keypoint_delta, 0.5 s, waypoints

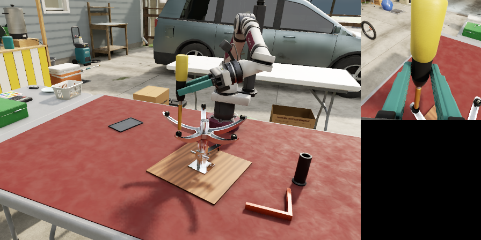R 9 218 714, -94 34 -9, -9 0 100, 29. Camera 557, 1 40 92, 100 -3 0

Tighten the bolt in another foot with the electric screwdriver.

R498507499497501530502500472
